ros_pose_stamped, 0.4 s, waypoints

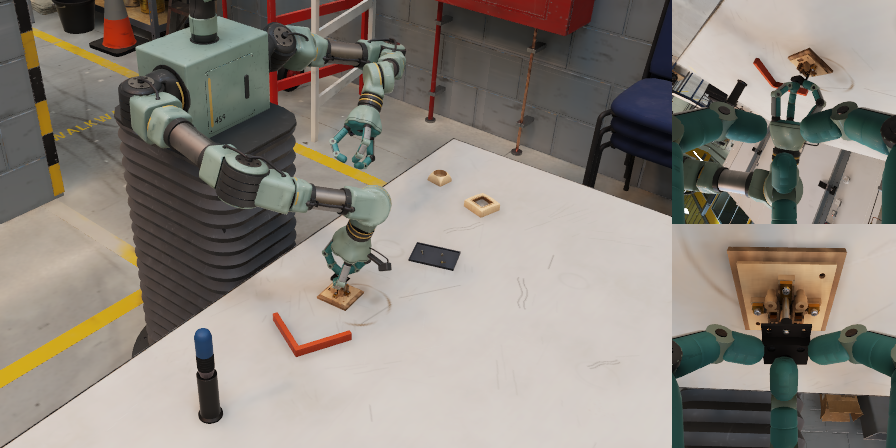R 495 -77 57, -35 -2 -93, -39 -90 17, 17, tips 0 -23 133, 22 14 133, 0 0 127. L 368 136 207, 22 -73 -64, 25 68 -69, 26, tips 0 21 132, 19 -10 132, -18 -10 133. Base. Camera 1404 -1256 1204, -51 65 -56, 78 62 2
right_pose: {position: {x: 0.4951, y: -0.0765, z: 0.0567}, orientation: {x: 0.960, y: -0.214, z: -0.174, w: 0.050}}
right_gripper: {position: 0.0171}
right_thumb: {thumb_x: 0.0000, thumb_y: -0.0234, thumb_z: 0.1331}
right_index: {index_x: 0.0217, index_y: 0.0139, index_z: 0.1331}
right_middle: {middle_x: 0.0003, middle_y: -0.0002, middle_z: 0.1273}
left_pose: {position: {x: 0.3678, y: 0.1358, z: 0.2075}, orientation: {x: 0.071, y: 0.903, z: -0.394, w: 0.155}}
left_gripper: {position: 0.0263}
left_thumb: {thumb_x: 0.0000, thumb_y: 0.0209, thumb_z: 0.1324}
left_index: {index_x: 0.0186, index_y: -0.0105, index_z: 0.1320}
left_middle: {middle_x: -0.0185, middle_y: -0.0105, middle_z: 0.1328}
base: {forward: 0.0000, left: 0.0000, turn_left: 0.000}

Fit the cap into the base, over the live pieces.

right_pose: {position: {x: 0.4957, y: -0.0773, z: 0.0507}, orientation: {x: 0.960, y: -0.213, z: -0.173, w: 0.050}}
right_gripper: {position: 0.0025}
right_thumb: {thumb_x: 0.0000, thumb_y: -0.0166, thumb_z: 0.1292}
right_index: {index_x: 0.0149, index_y: 0.0051, index_z: 0.1284}
right_middle: {middle_x: 0.0009, middle_y: -0.0004, middle_z: 0.1267}
left_gripper: {position: 0.0261}
left_thumb: {thumb_x: 0.0000, thumb_y: 0.0207, thumb_z: 0.1321}
left_index: {index_x: 0.0193, index_y: -0.0106, index_z: 0.1321}
left_middle: {middle_x: -0.0183, middle_y: -0.0105, middle_z: 0.1329}
base: {forward: 0.0000, left: 0.0001, turn_left: 0.000}
